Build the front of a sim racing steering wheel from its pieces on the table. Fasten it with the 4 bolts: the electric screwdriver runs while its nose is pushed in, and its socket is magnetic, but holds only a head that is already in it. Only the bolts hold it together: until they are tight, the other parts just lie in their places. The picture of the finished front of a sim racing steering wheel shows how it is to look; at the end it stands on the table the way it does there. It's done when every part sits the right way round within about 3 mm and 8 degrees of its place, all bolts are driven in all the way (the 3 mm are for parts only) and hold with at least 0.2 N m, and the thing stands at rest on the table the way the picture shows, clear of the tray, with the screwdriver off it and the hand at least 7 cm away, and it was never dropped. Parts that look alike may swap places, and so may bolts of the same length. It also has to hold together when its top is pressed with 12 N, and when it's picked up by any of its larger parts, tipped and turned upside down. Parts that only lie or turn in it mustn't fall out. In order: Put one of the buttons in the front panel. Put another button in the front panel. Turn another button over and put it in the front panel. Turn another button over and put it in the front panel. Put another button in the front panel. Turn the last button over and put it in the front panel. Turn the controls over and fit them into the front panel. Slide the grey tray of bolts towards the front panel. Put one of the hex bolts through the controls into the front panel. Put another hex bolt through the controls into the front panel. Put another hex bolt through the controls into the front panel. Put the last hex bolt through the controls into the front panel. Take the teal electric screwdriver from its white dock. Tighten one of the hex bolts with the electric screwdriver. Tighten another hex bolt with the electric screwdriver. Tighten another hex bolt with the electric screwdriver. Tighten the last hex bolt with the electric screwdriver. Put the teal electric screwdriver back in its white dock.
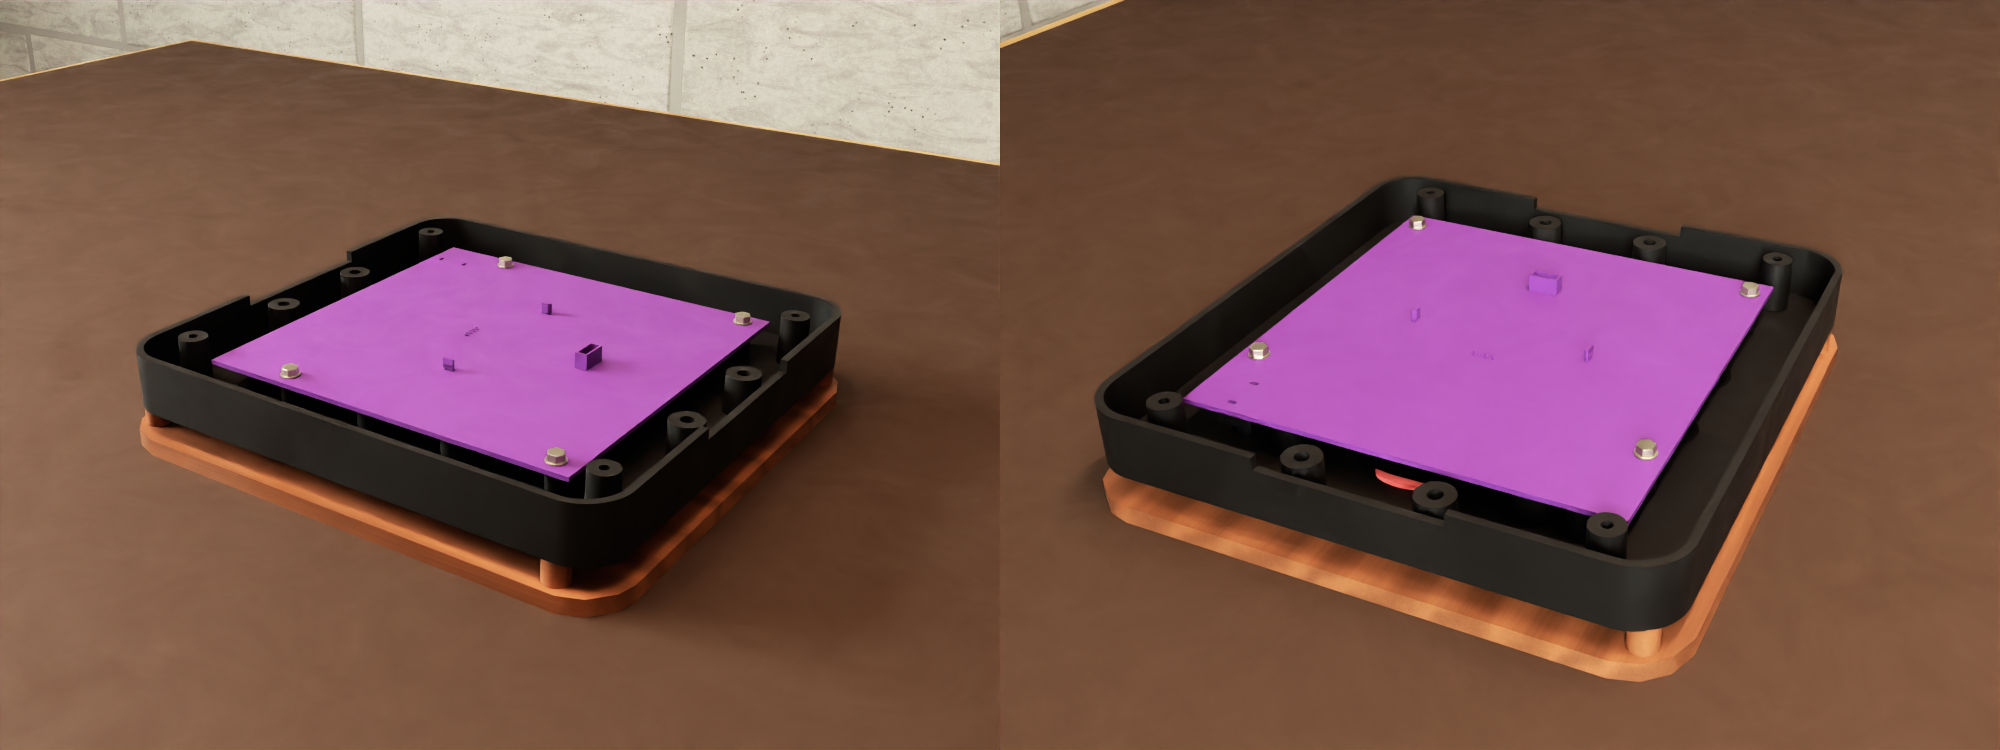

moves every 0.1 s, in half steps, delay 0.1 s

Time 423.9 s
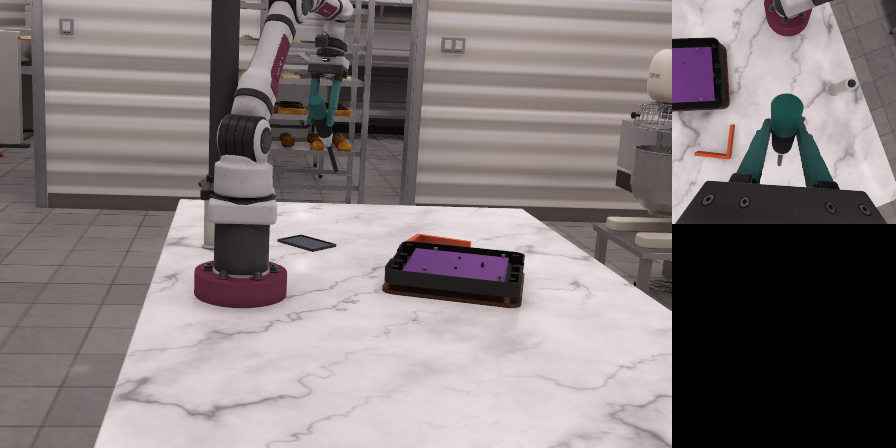C513 R497554734493596472406503534034

R603494479493470476500
R603490476490470475500
R600488471487470478500
R597488468482470478500
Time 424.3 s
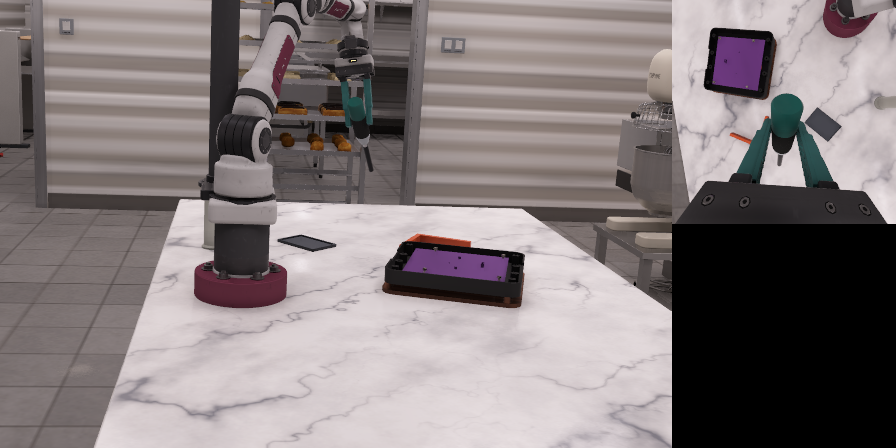C513 R518552730516594469403521513034

R594490463479472481500
R592490460476472483500
R588488458475472486500
R580486458474474487500
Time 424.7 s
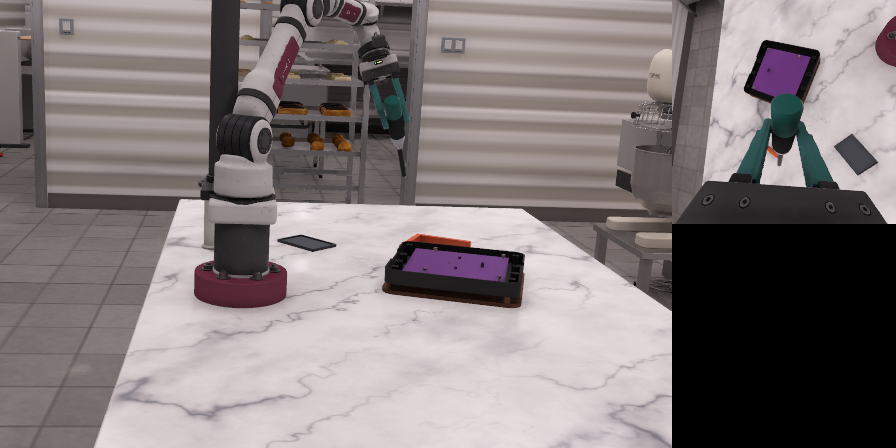C513 R538550722534585461406533490034

R573484461472476488500
R567486463469476490500
R562488463468476493500
R558490464467476494500
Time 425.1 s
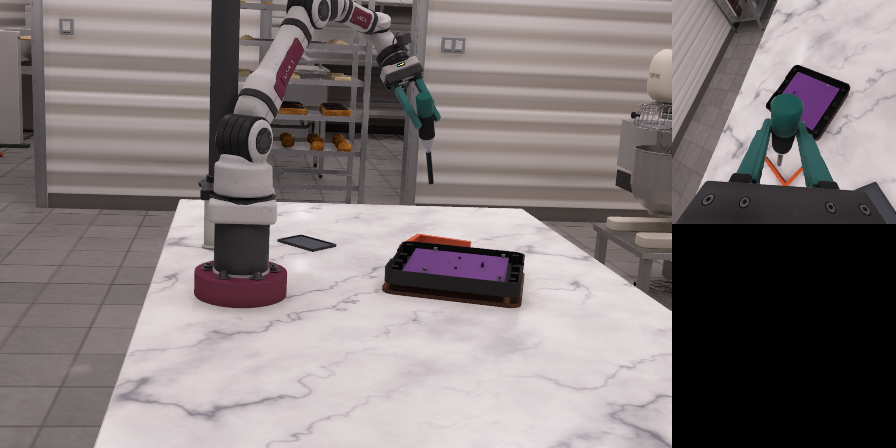C513 R553548713548574452412535467034

R551498464466476497500
R537514466467480501500
R513544464470488509500
R494570460470496514500
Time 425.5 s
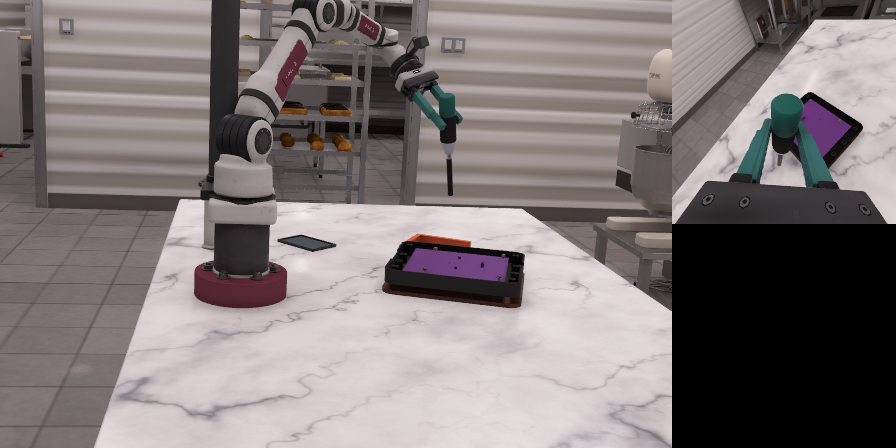C513 R563548706557561444420526447034

R484582463469500519500
R481578469472500520500
R486556480484500512500
R491534491
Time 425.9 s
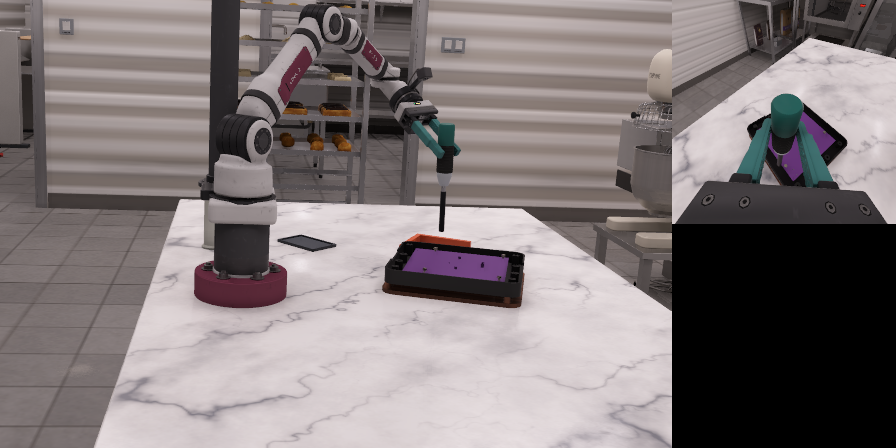C513 R561564698551554433419504442034

R495514496
hold
hold
hold
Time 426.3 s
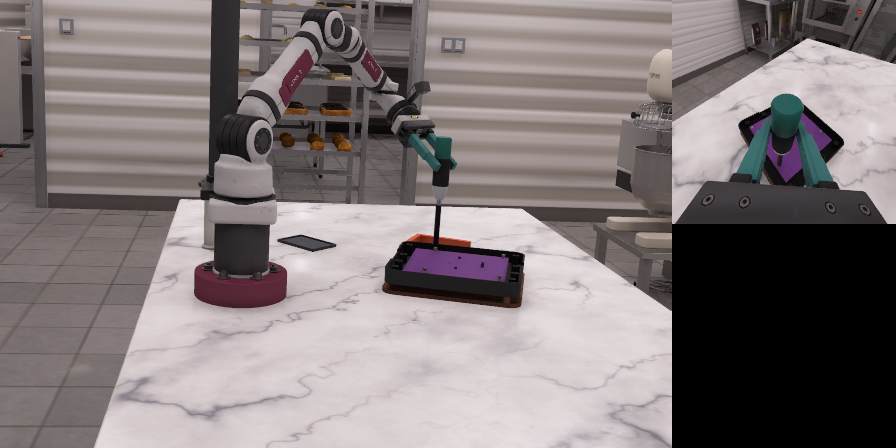C513 R560568697550553432419501442034

hold
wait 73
R501502502
R500506503
R500508503
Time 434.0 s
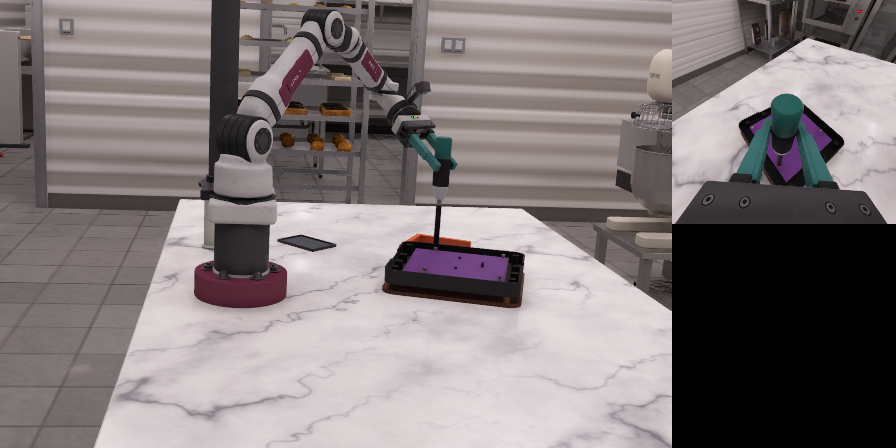C513 R560569697550553432419501442034

R498506501
R500506500
R500510500
R500512500
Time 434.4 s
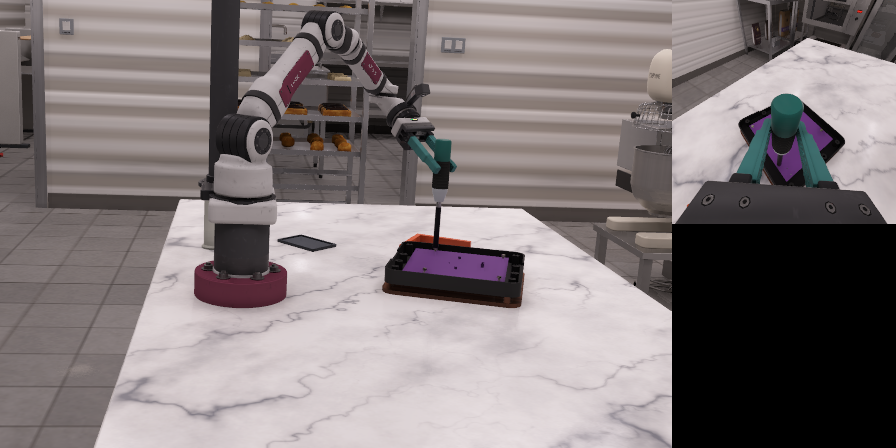C513 R560570698550553432419501442034

R500512500
R500512500
hold
R502512499
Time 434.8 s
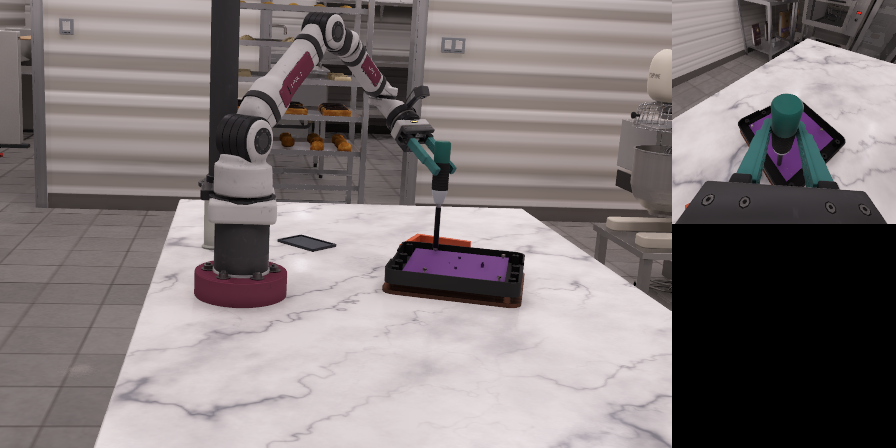C513 R560570698550552431419501442034

hold
R500512497
R500512497
hold
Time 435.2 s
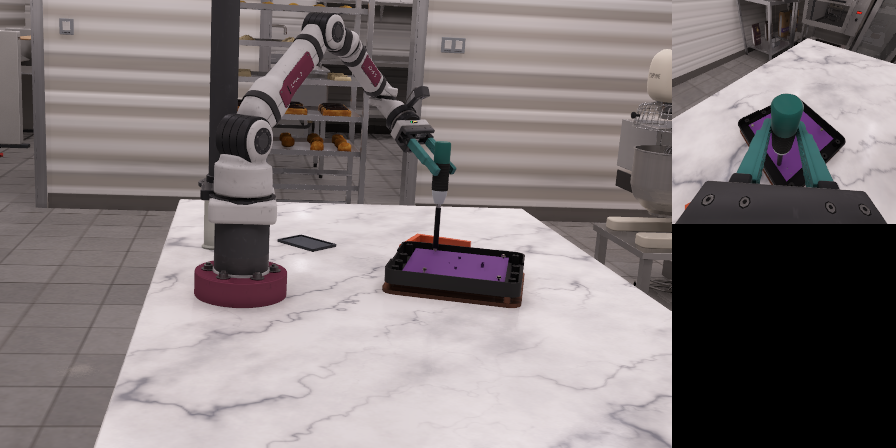C513 R560571698550553431419501441034

R502514499
hold
R500498500500500500500
hold
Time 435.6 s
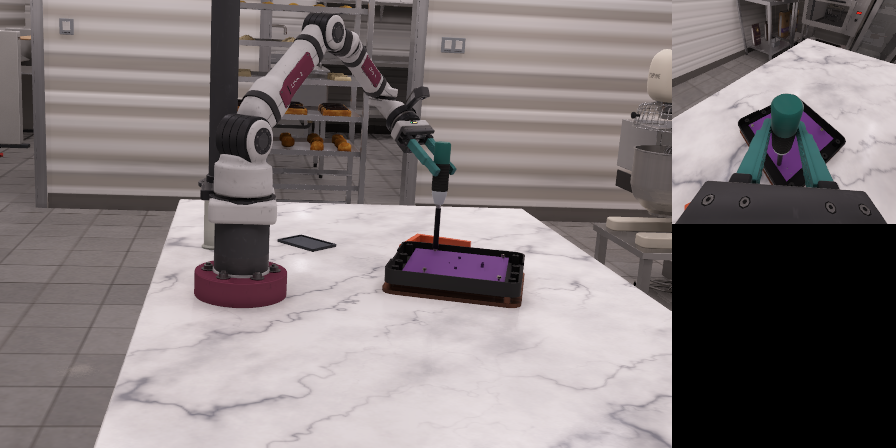C513 R560571698550552431419501442034

hold
hold
R500500500
hold
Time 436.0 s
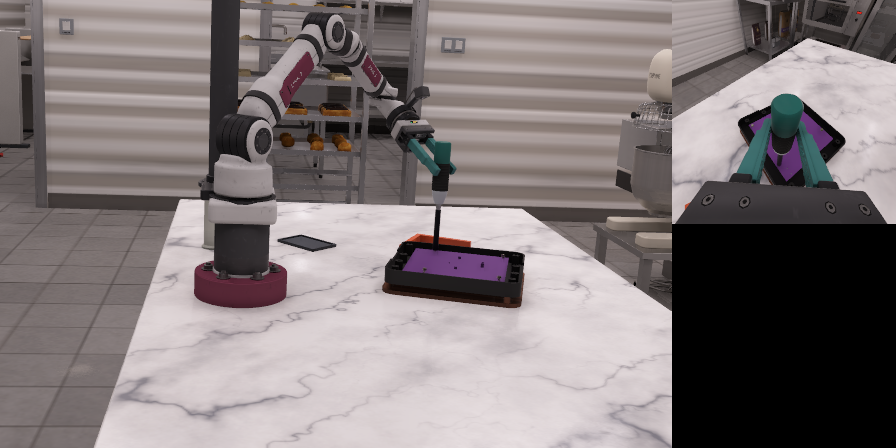C513 R560571698550553431419501442034

R500490500
R500482500
R500482500
hold
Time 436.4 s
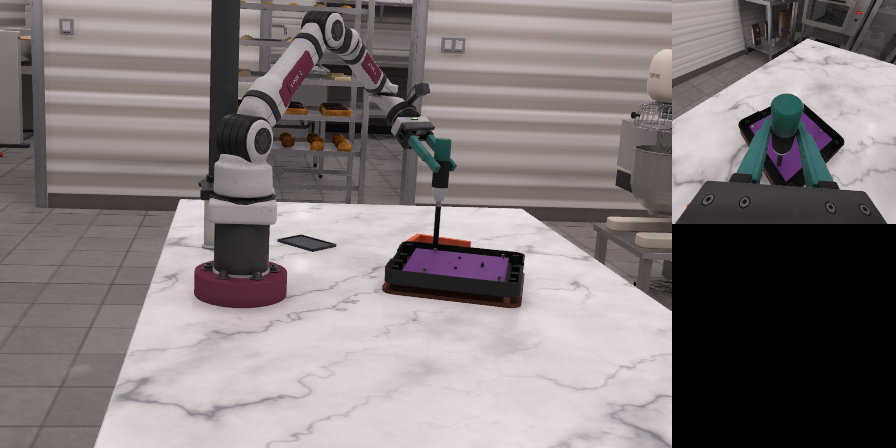C513 R560569698550553431419501442034

hold
hold
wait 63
R501498504497500500500
R500498510494500499500
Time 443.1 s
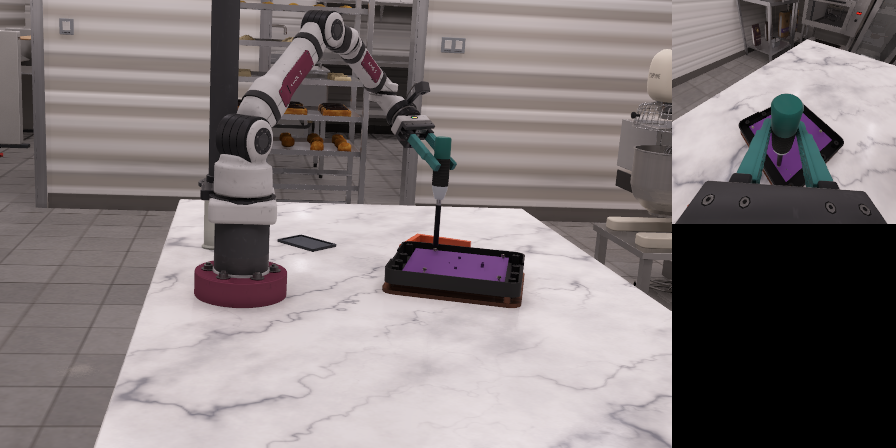C513 R560568698550553431419501442034

R498500511493500500500
R500500510493500500500
R500500510493500500500
R501500512492500499500
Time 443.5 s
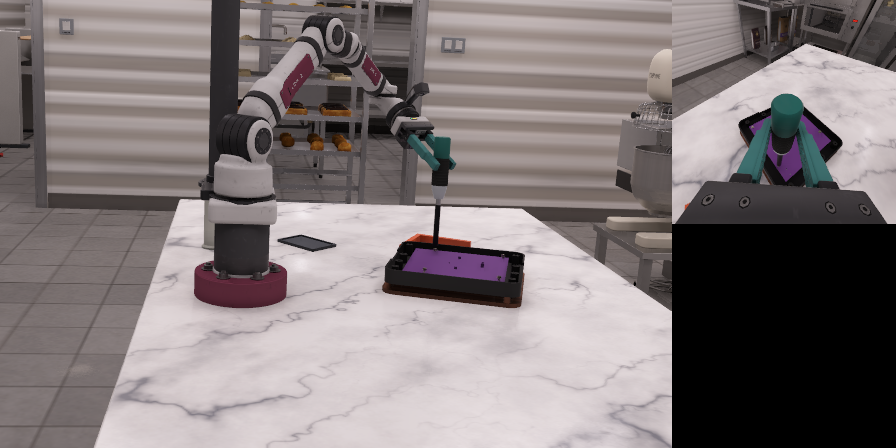C513 R560568700550550429419498442034

R501500512
R498500511494498499500
R498500511493498500500
R500502510492500499500
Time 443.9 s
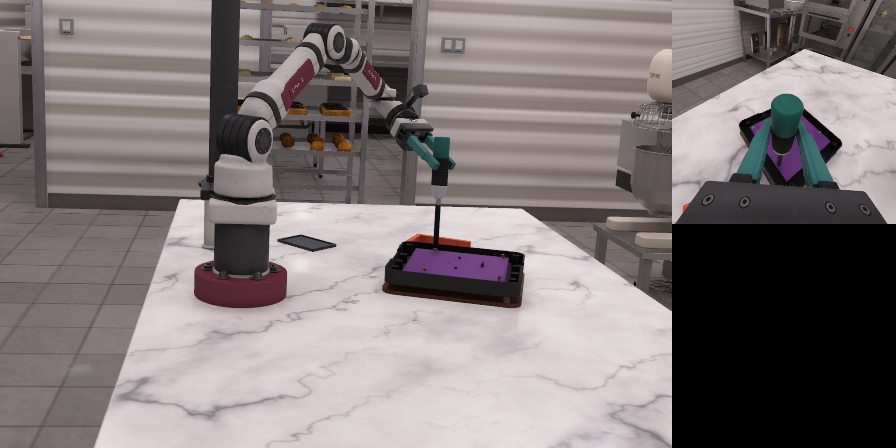C513 R560569702550546427419496442034

R501502512492500499500
R500502510493500500500
R500500510493500500500
R501500512493500500500
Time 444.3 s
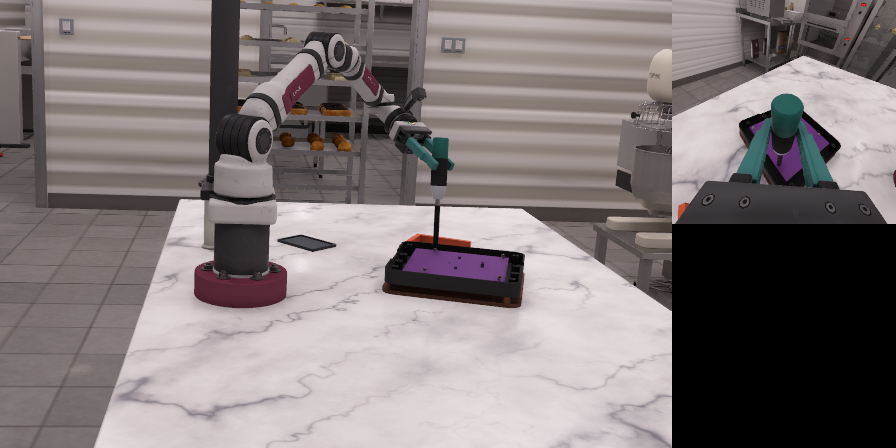C513 R559569704550542424419493442034

R501502512493500500500
R500502510494500499500
R499502506
R500502500
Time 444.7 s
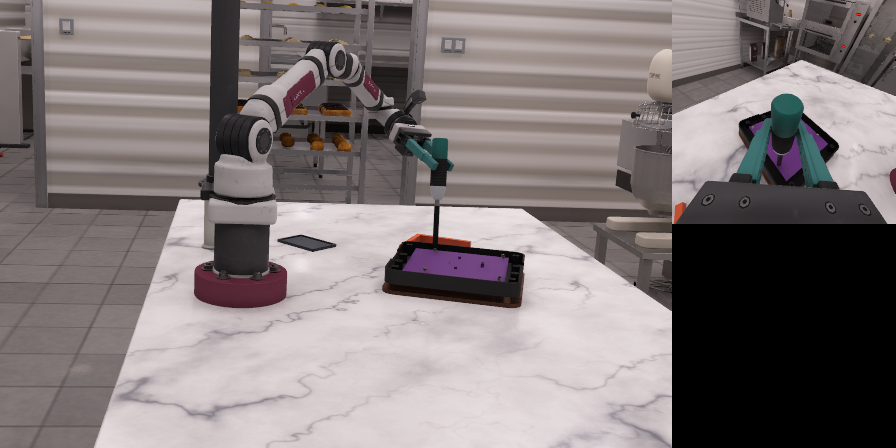C513 R559570706550538422419490443034

R500504497
R499504498
R500504500
R499504498
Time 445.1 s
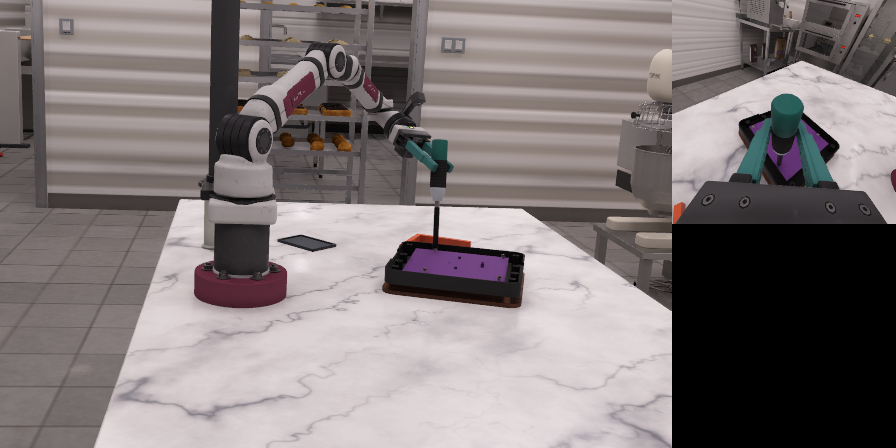C513 R559570706550538422419490443034

R501504494503500500500
R500502490506500501500
R501500487508500501500
R499500488510500500500
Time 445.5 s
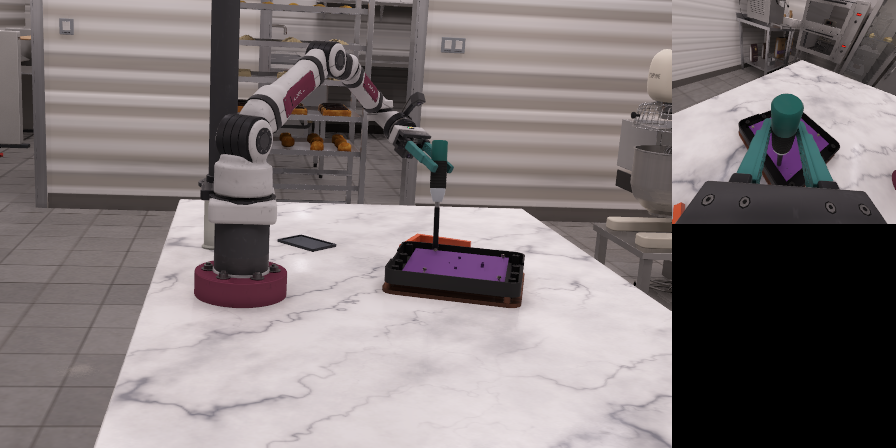C513 R560571706550539423419490442034

R500500490507500500500
R500500490507500500500
R500500490507500500500
R500500490507502500500
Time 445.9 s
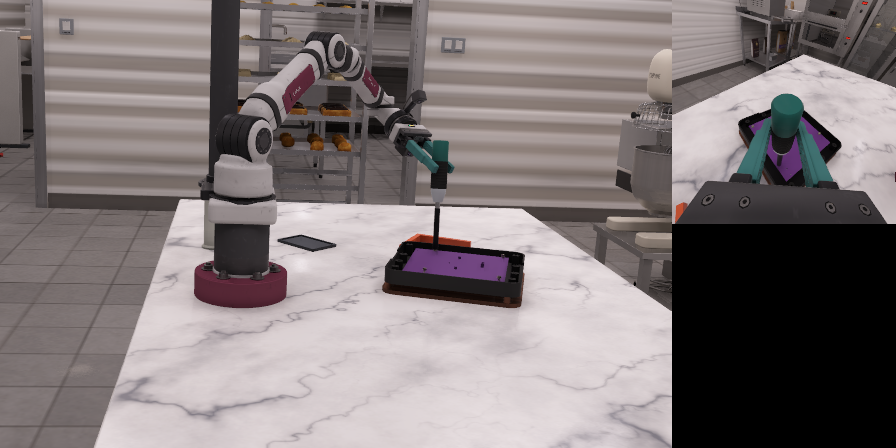C513 R560570703551543425419493442034

R500498490507502500500
R502498489508500501500
R500498490507500500500
R500498490507500500500
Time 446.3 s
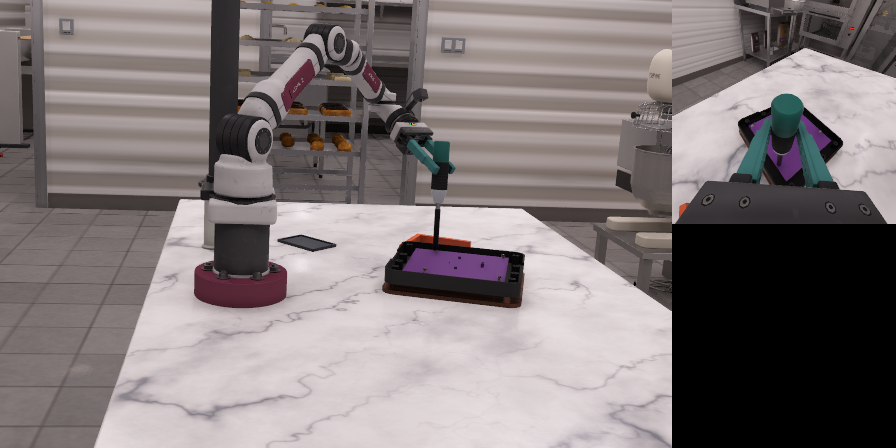C513 R560571701550548428419496442034

R500496490507500500500
R499496488507500500500
R500496490507500500500
R500498493
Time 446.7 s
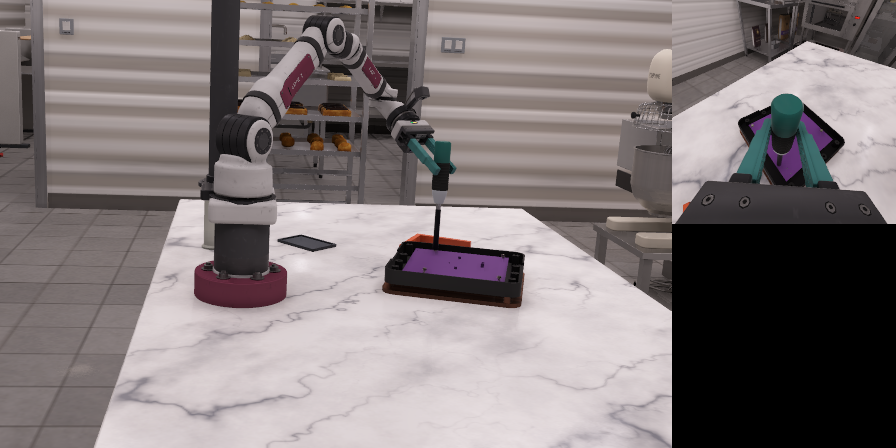C513 R560571699550552431419500441034

R499502496502502499500
R499504498
R500504500
R500506500
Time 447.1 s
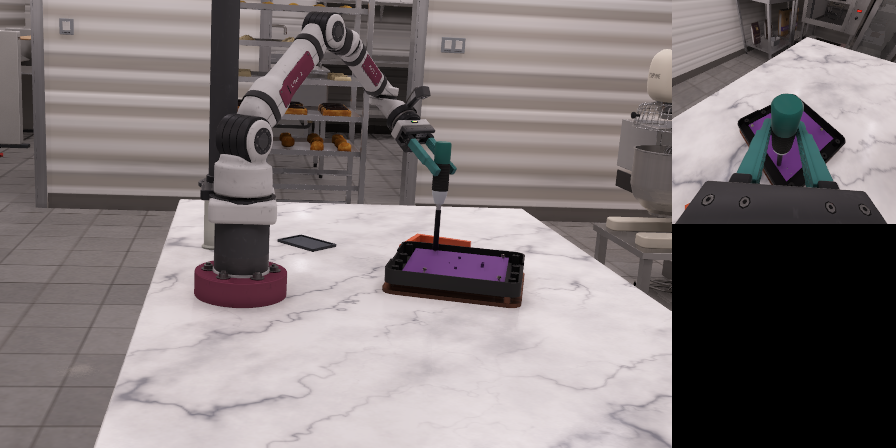C513 R560571697550553431419501442034

R500506500
R500506500
hold
R500506500
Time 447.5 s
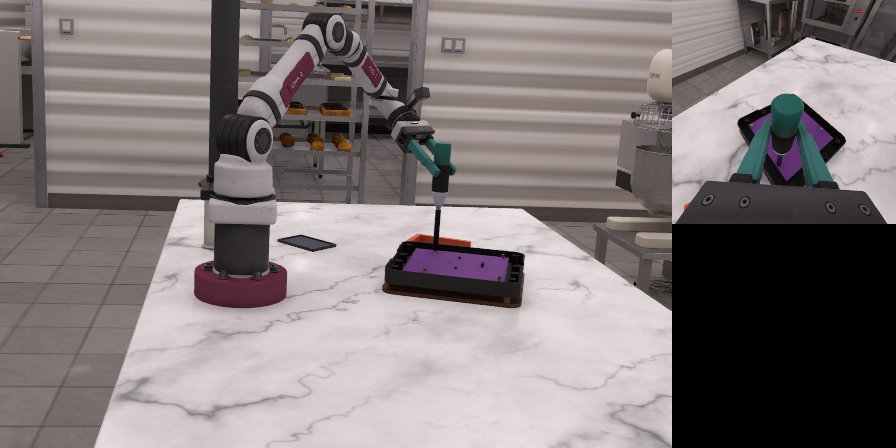C513 R560571698550553431419501442034

hold
hold
R502506499
hold
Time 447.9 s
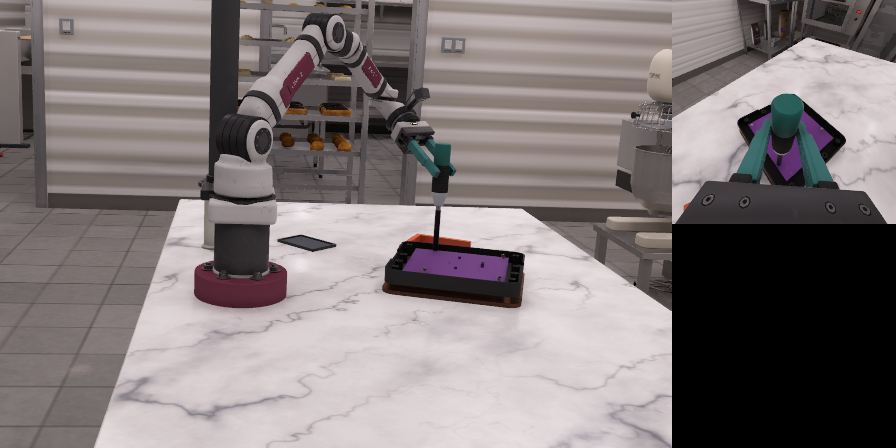C513 R560572698550553431419501442034

hold
R500506500
hold
R500506500
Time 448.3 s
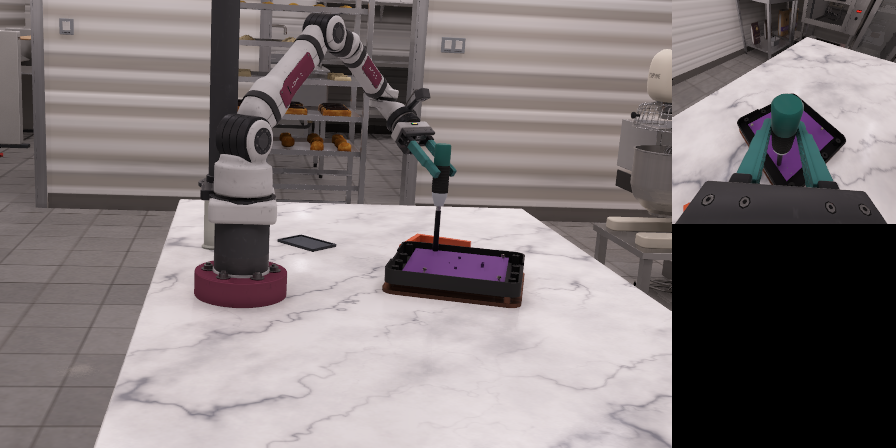C513 R560572698550553431419501442034

R499506498
R502508499502500499500
hold
R500508500
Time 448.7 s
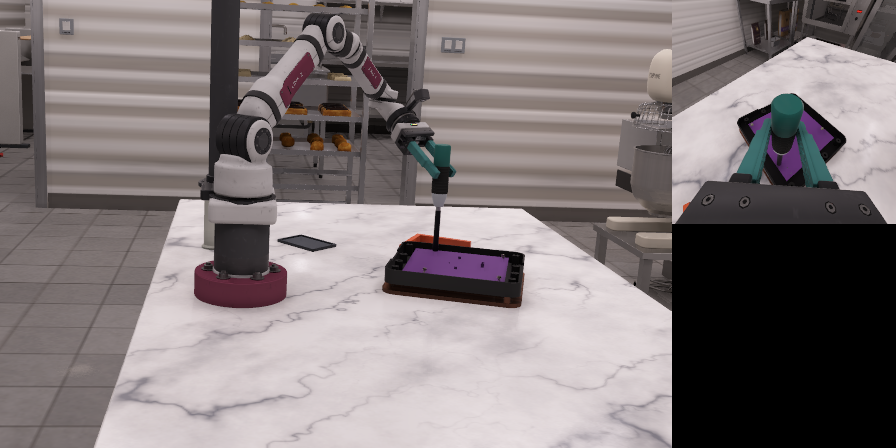C513 R560572698550553431419501442034

hold
hold
hold
hold
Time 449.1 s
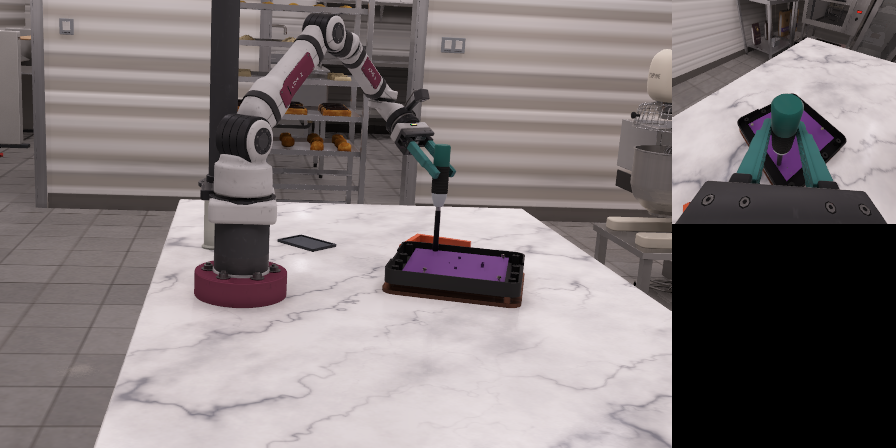C513 R560572698550553431419501442034

R502510499
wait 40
R502508499
R502504499
R502498499
R500492500
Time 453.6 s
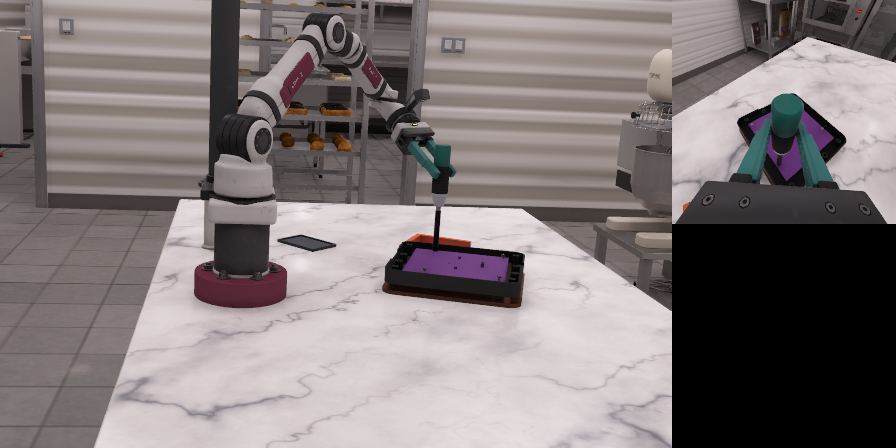C513 R560572698550553431419501442034

R500488500
R500484500
R499480496
R493488483500496500500
